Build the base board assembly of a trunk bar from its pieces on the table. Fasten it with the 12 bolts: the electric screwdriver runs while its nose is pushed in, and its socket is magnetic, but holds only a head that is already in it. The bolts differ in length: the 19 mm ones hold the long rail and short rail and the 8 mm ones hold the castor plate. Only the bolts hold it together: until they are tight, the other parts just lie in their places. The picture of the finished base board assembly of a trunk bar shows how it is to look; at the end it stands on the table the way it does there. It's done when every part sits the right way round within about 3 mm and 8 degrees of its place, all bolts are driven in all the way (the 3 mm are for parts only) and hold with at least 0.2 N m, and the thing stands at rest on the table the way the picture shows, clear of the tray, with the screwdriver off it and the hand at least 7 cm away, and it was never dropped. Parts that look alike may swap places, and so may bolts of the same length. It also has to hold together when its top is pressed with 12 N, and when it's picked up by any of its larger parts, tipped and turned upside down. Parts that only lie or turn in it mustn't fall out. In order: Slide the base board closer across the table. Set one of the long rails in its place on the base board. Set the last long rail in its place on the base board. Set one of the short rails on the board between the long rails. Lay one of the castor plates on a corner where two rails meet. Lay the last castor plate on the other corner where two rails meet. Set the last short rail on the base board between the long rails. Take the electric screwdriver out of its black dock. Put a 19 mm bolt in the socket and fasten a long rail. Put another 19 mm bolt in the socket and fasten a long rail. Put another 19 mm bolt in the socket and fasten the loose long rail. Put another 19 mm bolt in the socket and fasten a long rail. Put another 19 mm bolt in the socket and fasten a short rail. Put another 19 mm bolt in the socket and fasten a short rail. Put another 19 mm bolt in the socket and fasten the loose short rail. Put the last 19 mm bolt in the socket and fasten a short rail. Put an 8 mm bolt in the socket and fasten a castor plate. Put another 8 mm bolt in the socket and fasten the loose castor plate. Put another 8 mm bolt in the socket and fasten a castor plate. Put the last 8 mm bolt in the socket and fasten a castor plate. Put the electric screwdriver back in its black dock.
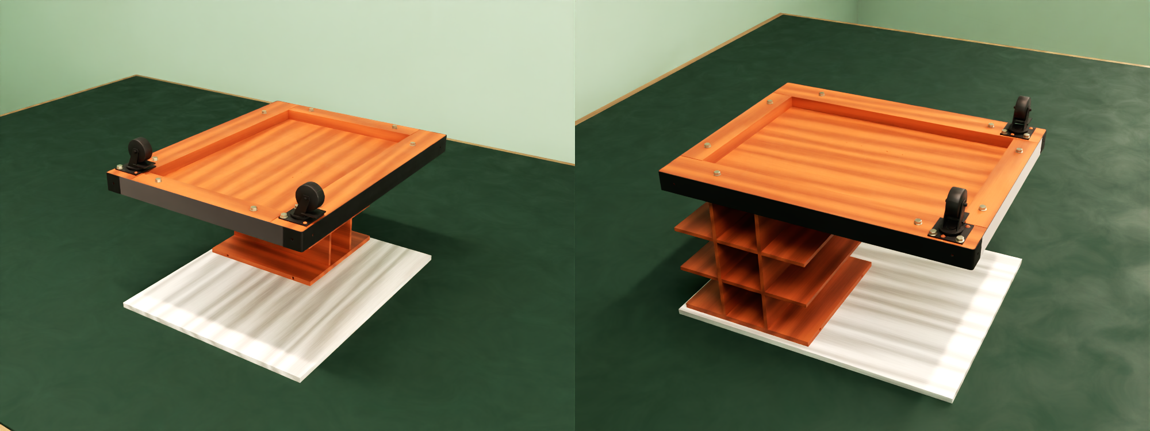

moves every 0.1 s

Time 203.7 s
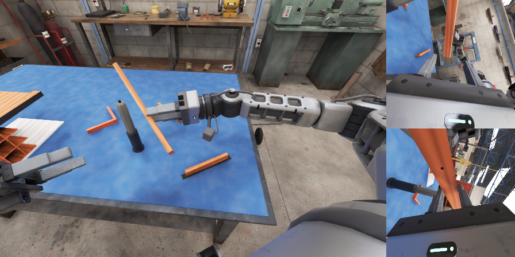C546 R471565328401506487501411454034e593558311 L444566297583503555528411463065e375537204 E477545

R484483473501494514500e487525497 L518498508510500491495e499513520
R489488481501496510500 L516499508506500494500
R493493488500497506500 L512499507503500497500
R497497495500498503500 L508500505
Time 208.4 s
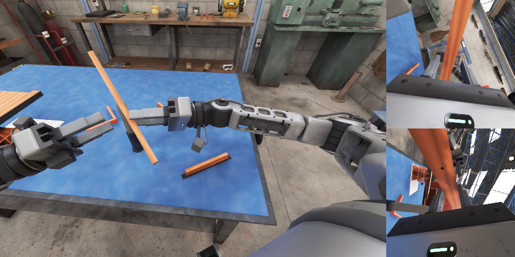C546 R465559319403490479519413454034e588566310 L454557317582489556520413454050e376542224 E477545

L505490520
L508494514
L509497509
L510499507500500500503
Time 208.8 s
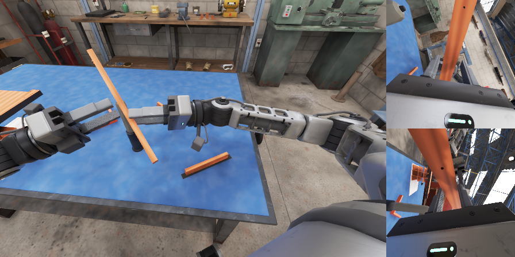C546 R465558319403490479519413454034e588566310 L457554323582489556520413454050e377540231 E477545

L509499507
L507499506500500500497
hold
hold
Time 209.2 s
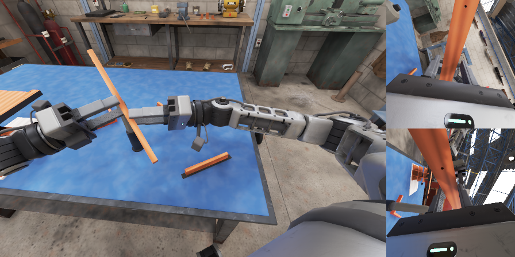C546 R465559319403490479519413454034e588566310 L459554325582489556520413454048e378541234 E477545

hold
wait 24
L500500500500500500460
L500500500500500500460
L500500500500500500460
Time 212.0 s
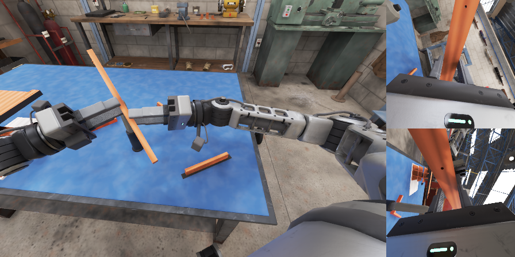C546 R465558319403490479519413454034e588566310 L459554325582489556520413454034e378541234 E477545

L501500500500500500490
L501500500500500500490
L500500500500500500490
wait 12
R500500500500500500515
R500500500500500500514
hold
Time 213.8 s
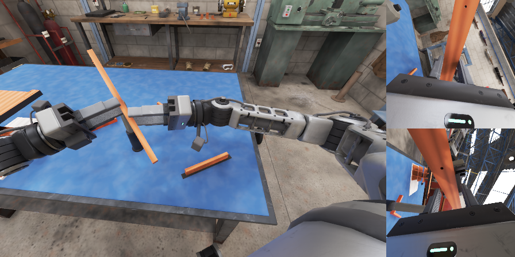C546 R465558319403490479519413454049e588566310 L459554325582489556520413454034e378541234 E477545

hold
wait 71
R501500500
R508501502
R517502504
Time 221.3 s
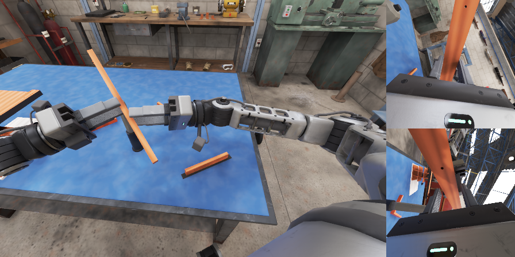C546 R467559319403490479519413454048e589566309 L459554325582489556520413454034e378541234 E477545

R527507506503501498500
R534512508508501494505
R537516509514500489500
R535519509518499485500 L500500499
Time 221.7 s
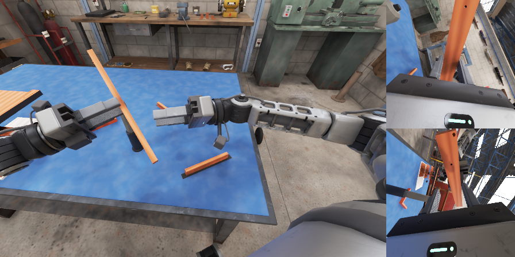C546 R480563322402501480511418445053e600559305 L459554325582489556520413454034e378541234 E477545

R530522508521498482500 L494500495497500505500
R525523507521496481500 L487501489492500511500
R521522505521495482500 L479501484488500517500
R519522505520494482500 L473502480486500521500e496450475
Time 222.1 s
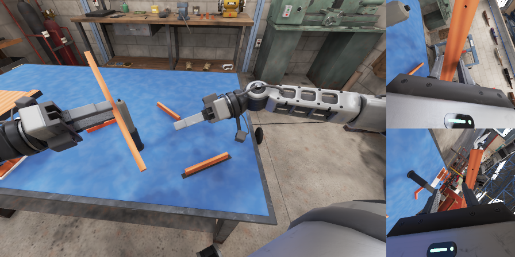C546 R491573325408532480495438422053e606547303 L455555320583507556532413463034e376530229 E477545

R518522506520493481500 L469503478484500523500e500452473
R518523506520492481505 L467505477483500524500e503455475
R519523505519490481500 L466505476483500525500e506461478
R520520505518489481500 L466503475483500525500e507469480
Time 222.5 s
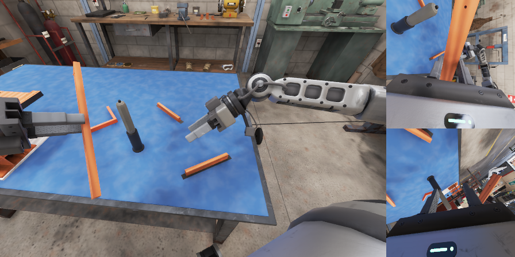C546 R499583327423561483492465407058e606544304 L441557311573546550561423482034e377513218 E477545

R521520504517488480500 L465503474483500525500e506480483
R521520504516487480500 L463501474483500525500e504488488
R520519505515486480500 L461501474482500525500e502493493
R520520506514485479500 L461501474482500525500e501497498
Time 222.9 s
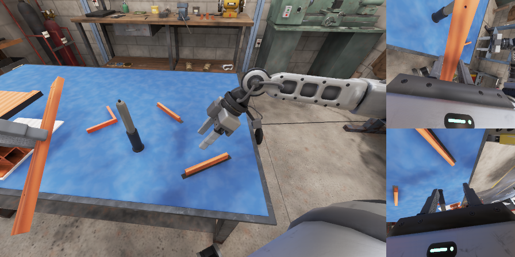C546 R508591329447584488504489401058e603543307 L426557300550579534585447498034e378507212 E477545

R521520507513484479500 L461503474483500525500e500500502
R521520506512484479505 L462503474483500525500e500500505
R521519505510483479500 L464501475483500524500
R521519504508483478500 L467498476485500522500e503493507
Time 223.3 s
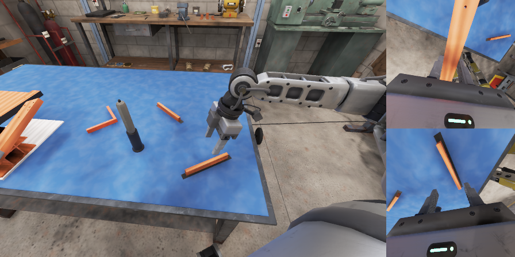C546 R517600331478597495526501404063e598544312 L410558289518597513598481508034e379506213 E477545

R518515504506486481497 L475497482488500517500
R513511504504489486500 L483498487492500511500
R507506503503494492500 L490499494495501506500
R503502501501498497500 L497499498
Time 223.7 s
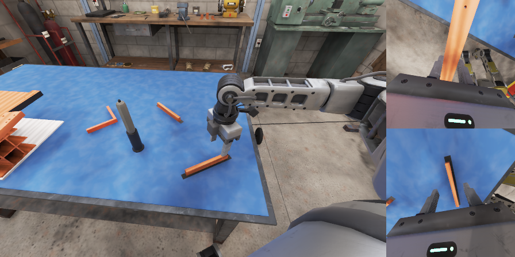C546 R523605333499600499541500409060e593545315 L402557283501600501600499509034e379504214 E477545

hold
hold
hold
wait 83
R499503500500500500488
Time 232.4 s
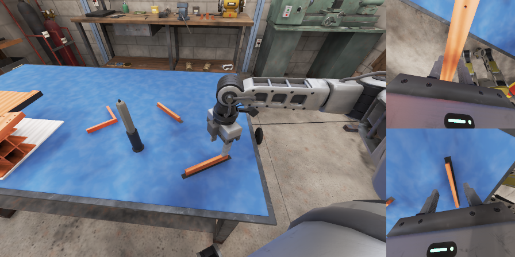C546 R523605333500600500542500409060e593545315 L402557283500600500600500508034e379504214 E477545

R498510499
R498518498500500500471
R498525499
R498526499500501499467e494507502
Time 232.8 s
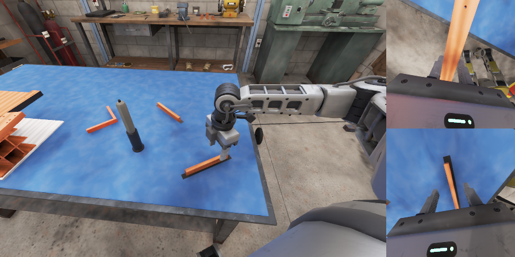C546 R522612333500600500542500409058e592548315 L402557283500600500600500508034e379504214 E477545

R499522500
R500517500500500500500
R501517500
R500516500
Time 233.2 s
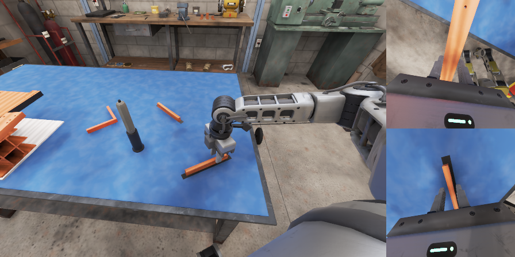C546 R522620332500600499542499409027e590550316 L402557283500600500600500508034e379504214 E477545

R499513500
R499509500
hold
hold
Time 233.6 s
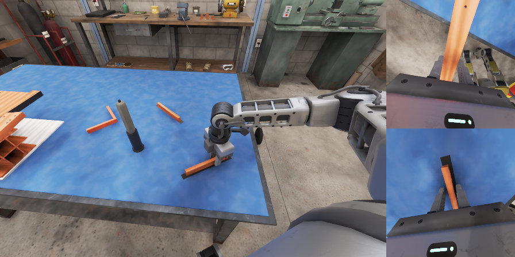C546 R522624332500600499542499409027e589552316 L402557283500600500600500508034e379504214 E477545

R500500500
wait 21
R500500500500500500473
hold
hold
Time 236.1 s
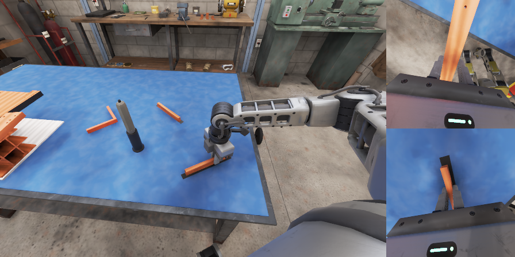C546 R522624332500600500542499409012e590552316 L402557283500600500600500508034e379504214 E477545

hold
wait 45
R500493500
R500483500
R501470500
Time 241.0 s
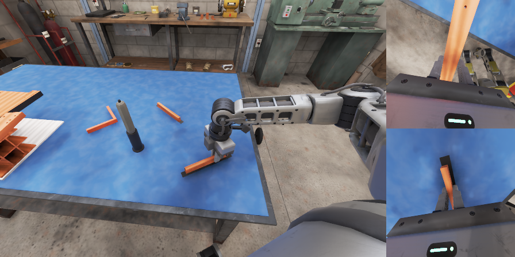C546 R522620332500600500542499409012e590551316 L402557283500600500600500508034e379504214 E477545

R502459500
R503452501
R505449503
R506450506
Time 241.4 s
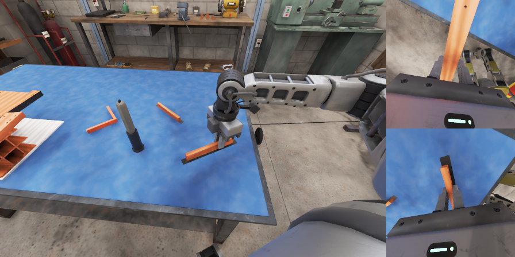C546 R524599333500600500542500409012e593544316 L402557283500600500600500508034e379504214 E477545

R508453508
R508453507
R508451506500500500500e504480499
R509451506 Le500501500
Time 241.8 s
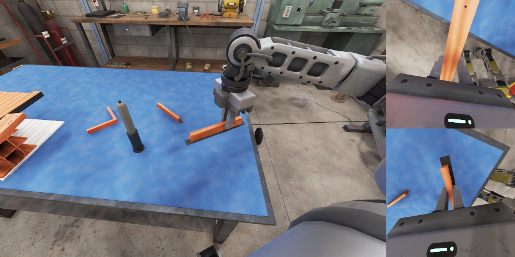C546 R527580336500600500542500409012e595538315 L402559283500600500600500508034e379505214 E477545

R509453507e501483500
R509458506 Le500504499
R509462506e500485500
R508474504500500500500 Le500505499
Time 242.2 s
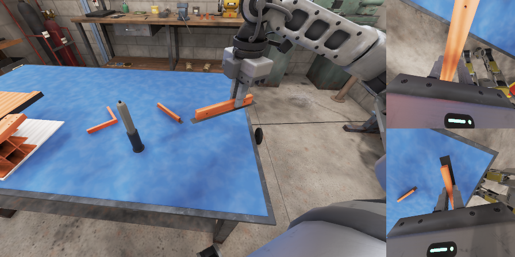C546 R531562339500600500542500409012e595533315 L402559283500600500600500508034e379505214 E477545

R504481503e501487499
R502492500 Le501504499
Re501493499
Le501504499
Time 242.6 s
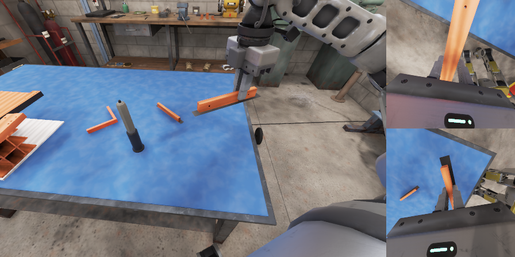C546 R532558339500600500542500409012e595530315 L402558283500600500600500508034e379505214 E477545

Re501496499
hold
hold
hold
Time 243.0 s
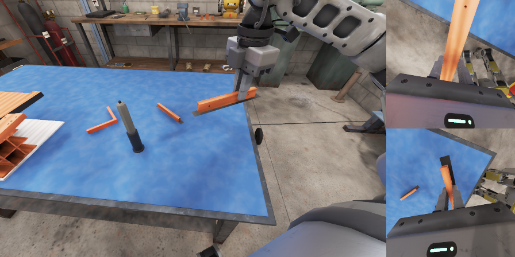C546 R532558339500600500542500409012e595528315 L402558283500600500600500508034e379504214 E477545

hold
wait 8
R499500500 L499500499500499500500 B500500504
R496500501500499500500 L498500496 B500500511
R491500502500498500500 L495500491500498500500 B500500521
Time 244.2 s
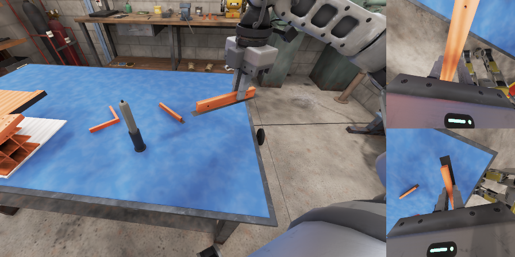C546 R531558339499600500542500409012e595528315 L401558282500600500600500509034e379504215 E477545

R486500502500497500500 L493500487500497500500 B500500530
R483500503500496500500 L492499485500496500500 B500500539
R482499503500495500500 L492499485500496500500 B500500548
R483499503500496500500 L492500485500496500500 B500500556
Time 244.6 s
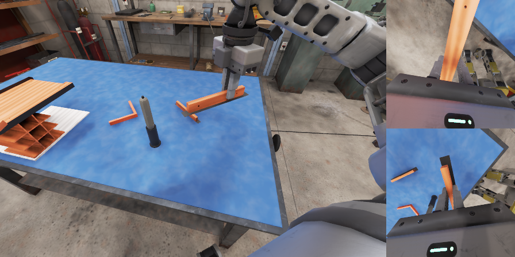C546 R524558341500600500548500412012e591528317 L398558276500600500599500515034e377508210 E477545

R484500502501496500500 L493500485500496500500 B500500562
R486500501501497500500 L494500486500496500500 B500500568
R488500501500497500500 L495500488500497500500 B500500573
R489500501500497500500 L495500490499497500500 B500500578
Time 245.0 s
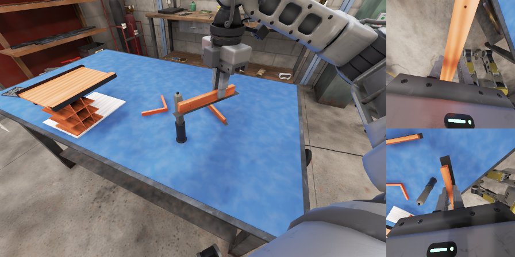C546 R518558341500600500552500415012e586528320 L395558270500600500598500520034e377513205 E477545

R490500501 L496500492 B500500581
R492499501500498500500 L497500493500498500500 B500500582
R495499500 L498499495 B500500583
R497500500 L499499497 B500500583
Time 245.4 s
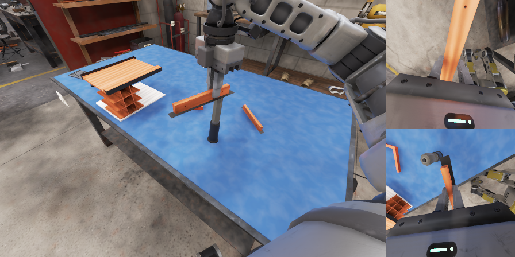C546 R515558342500600500554500416012e584528321 L394558268501600500597499523034e376515203 E477545

R499500500 B500500581
R502500500 L501500501 B500500578
R504500499500501501500 L502500504 B500500574
R506500499 L503499506500501500500 B500500570
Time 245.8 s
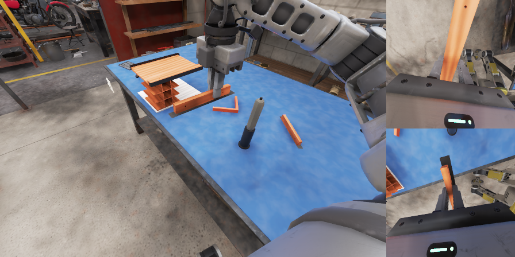C546 R516558342500600500553500415012e584528321 L394558269500600500597500522034e376515202 E477545

R508500499500502500500 L503499507500502500500 B500500564
R510500499500503500500 L504500509500503500500 B500500557
R512500499500503500500 L505500511500503500500 B500500549
R514500499500503500500 L506499512500503500500 B500500541
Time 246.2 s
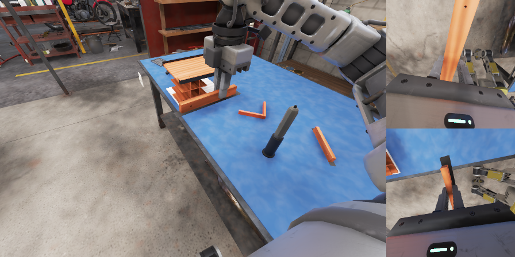C546 R519558341500600500551500414012e585528322 L396558272501600500598499519034e377512203 E477545

R515500498500503500500 L506499513500503501500 B500500533
R516500498500504500500 L507500514500504500500 B500500524
R517500498500504500500 L508500516500504500500 B500500514
R518500497500504500500 L509500516500504500500
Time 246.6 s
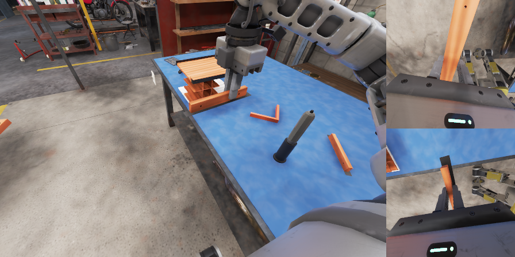C546 R526558340500600500546500411012e590529319 L399558278500600500599500514034e378508209 E477545

R517500497500504500500 L508499515500504500500 B503500500
R513500497500503500500 L506499511500504500500 B508500499
R506500499 L503500507 B513500500
R502500500499501500500 L501501503 B518500501
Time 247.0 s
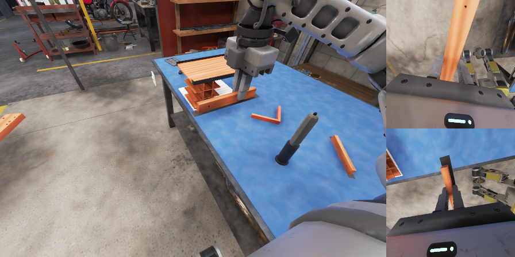C546 R532558339500600500542500409012e595529314 L401558283500600500600500509034e379505213 E477545

B523500500
L501500501 B527500500
B532500500
R500500500 B536500500
